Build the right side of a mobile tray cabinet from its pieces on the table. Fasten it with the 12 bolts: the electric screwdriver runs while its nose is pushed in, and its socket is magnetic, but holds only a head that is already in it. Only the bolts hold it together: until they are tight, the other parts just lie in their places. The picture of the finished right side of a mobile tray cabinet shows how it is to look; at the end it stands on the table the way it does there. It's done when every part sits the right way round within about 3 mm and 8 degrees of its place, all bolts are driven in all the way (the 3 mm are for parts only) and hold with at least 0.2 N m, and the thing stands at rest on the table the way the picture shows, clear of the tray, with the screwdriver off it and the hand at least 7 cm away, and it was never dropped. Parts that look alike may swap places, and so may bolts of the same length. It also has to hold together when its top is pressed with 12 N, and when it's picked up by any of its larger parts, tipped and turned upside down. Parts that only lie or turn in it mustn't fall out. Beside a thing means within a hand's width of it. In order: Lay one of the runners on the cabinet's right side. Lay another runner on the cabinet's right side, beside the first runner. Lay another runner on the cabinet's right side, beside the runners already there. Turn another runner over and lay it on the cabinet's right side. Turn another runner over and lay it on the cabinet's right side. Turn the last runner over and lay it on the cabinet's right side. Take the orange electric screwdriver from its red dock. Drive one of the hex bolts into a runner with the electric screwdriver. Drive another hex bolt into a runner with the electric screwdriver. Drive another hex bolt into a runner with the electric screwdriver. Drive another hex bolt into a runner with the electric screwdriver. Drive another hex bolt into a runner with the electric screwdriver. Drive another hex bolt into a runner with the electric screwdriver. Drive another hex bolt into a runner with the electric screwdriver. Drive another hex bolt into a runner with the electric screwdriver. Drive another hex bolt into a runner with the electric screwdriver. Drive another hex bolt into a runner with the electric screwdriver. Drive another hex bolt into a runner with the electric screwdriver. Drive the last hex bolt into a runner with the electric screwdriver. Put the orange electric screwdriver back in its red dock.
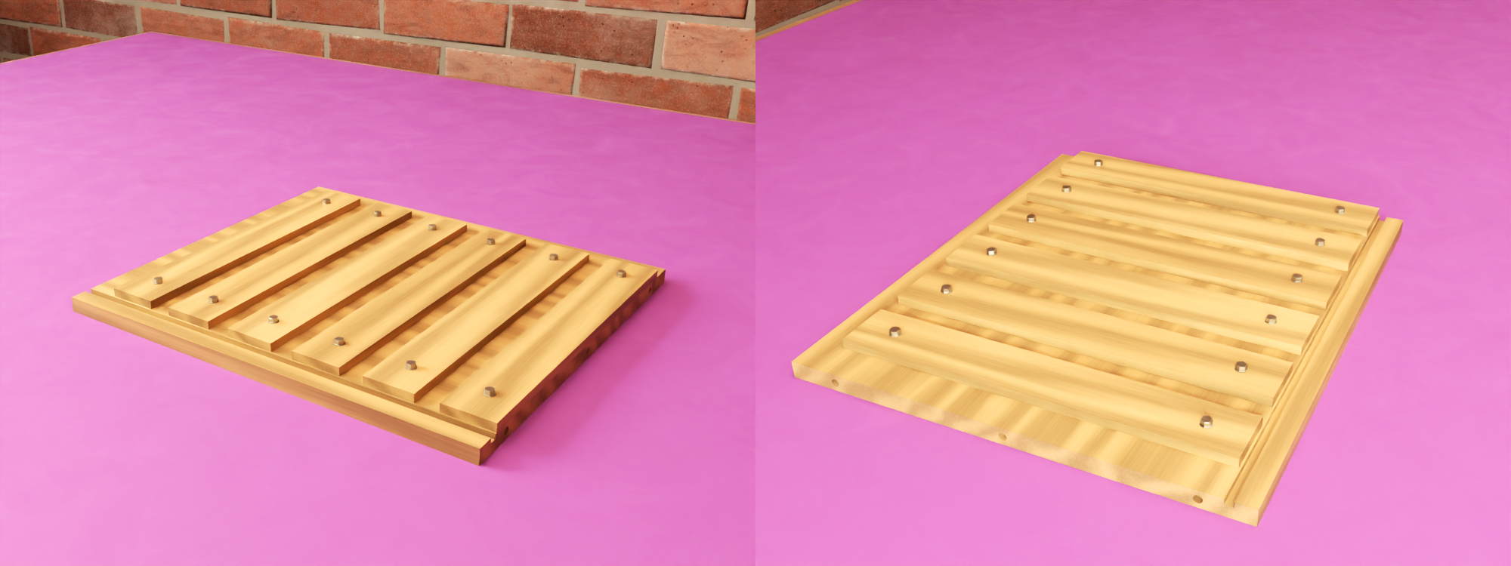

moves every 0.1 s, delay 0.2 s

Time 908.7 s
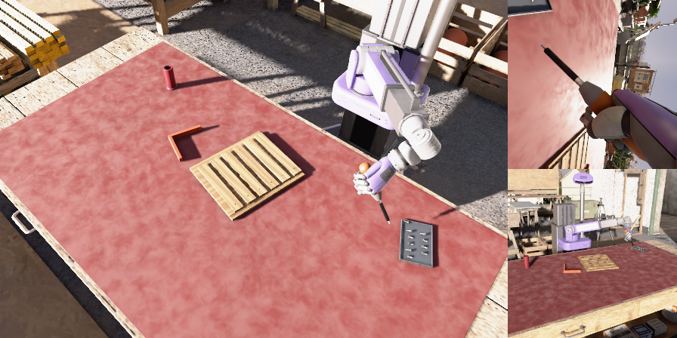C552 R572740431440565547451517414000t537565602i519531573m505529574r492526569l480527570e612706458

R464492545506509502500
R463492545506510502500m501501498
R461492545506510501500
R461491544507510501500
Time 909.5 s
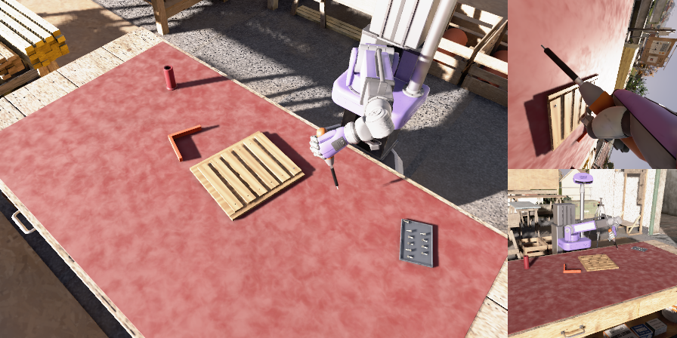C552 R545735464452553570432527432000t536565602i519531573m506529574r492526569l480527570e591705473

R461495542506510500500i501499487
R460495543506511500500
R459496544506511500500m500499498
R459498545506510499500
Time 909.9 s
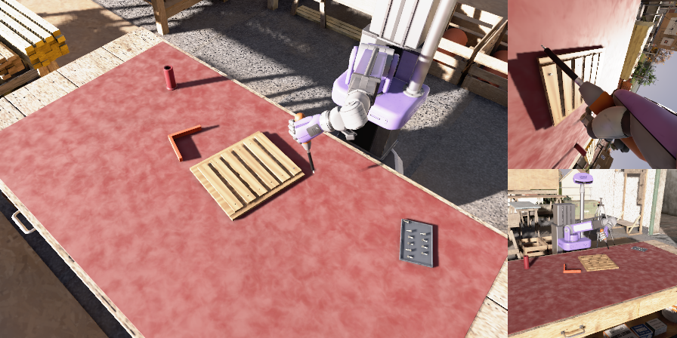C552 R530733481462547580423532445000t536565602i519531573m506529574r492526569l480527570e577705480

R459500546506510499500
R458500546506510499500
R461501542505510499500l504500481
R466502536504509499500
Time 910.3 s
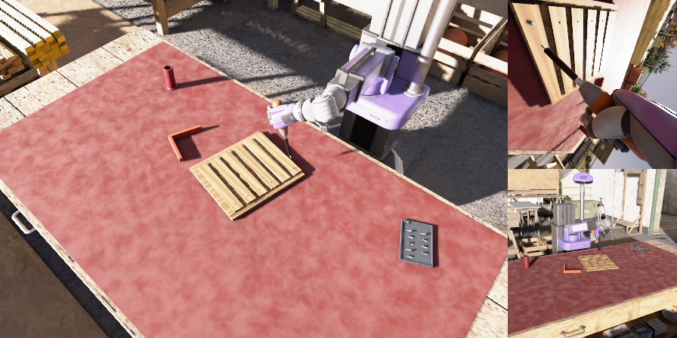C552 R514733498475540588416537459000t536565602i519531573m506529574r492526569l480527570e561706487

R474504528503507499500
R483506518m500500499l503500481
R490506510501502500500
hold
